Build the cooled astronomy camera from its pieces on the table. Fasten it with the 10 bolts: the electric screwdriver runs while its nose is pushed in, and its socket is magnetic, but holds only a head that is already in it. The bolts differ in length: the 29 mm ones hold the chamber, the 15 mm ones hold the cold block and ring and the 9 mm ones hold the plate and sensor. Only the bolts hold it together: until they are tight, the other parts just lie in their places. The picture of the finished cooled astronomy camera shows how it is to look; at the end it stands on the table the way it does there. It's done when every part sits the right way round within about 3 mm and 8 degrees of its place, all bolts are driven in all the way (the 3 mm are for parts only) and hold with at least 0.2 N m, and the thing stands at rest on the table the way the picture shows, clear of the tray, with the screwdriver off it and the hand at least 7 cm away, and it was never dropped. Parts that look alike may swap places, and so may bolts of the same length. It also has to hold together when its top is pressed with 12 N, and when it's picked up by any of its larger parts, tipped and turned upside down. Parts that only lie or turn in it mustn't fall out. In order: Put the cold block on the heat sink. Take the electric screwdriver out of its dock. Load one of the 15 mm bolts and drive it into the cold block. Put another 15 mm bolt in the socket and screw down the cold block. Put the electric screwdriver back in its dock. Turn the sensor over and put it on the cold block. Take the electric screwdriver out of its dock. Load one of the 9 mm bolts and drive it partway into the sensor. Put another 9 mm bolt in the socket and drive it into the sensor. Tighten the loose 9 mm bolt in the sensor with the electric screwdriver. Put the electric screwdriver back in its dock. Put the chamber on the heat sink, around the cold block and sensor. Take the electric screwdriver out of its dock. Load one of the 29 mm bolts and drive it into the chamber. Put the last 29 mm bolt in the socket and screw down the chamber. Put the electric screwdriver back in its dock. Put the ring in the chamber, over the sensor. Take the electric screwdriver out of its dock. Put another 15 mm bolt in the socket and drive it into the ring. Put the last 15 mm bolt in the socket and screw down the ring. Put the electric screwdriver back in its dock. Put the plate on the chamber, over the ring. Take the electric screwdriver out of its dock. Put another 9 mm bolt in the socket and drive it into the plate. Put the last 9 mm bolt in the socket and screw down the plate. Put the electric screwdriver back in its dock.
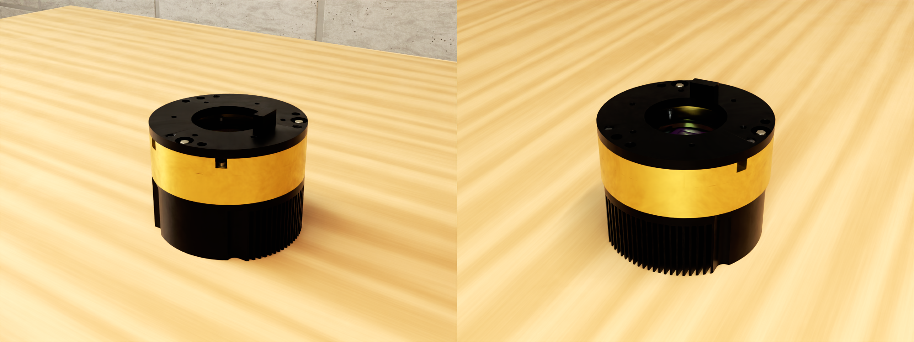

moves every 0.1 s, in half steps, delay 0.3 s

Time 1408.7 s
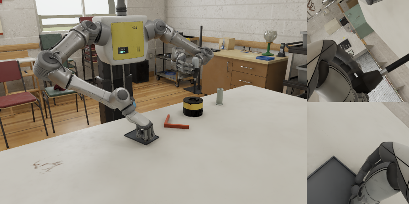C520 R487647511503600506587500451000t518539622i519563624m507547580r489543571e382559522 L551577572570512430571496570027t515474634i525430635m506430635r490431631e586581692

Lt493470490
Lt493470490
R498498502 Lt494470490
Lt494470490
Lt494470490r499505499
R500500502 Lt494470490i499514495
R500502502 Lt494470490
Lt494470490r500506498
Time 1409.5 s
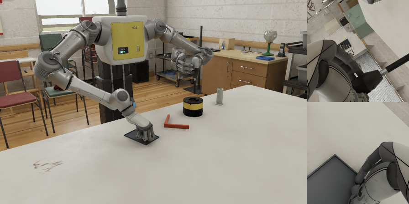C520 R487648512503600506587500451000t518539622i519563624m507547580r489543571e382559522 L551577572570512430571496570027t515474634i525430635m506430635r490431631e586581692

R498500502t501503500i500496500 Lt494470490
Rt501504500 Lt494470490
Ri500496500 Lt494470490
Rt500504500i500496500 Lt494470490
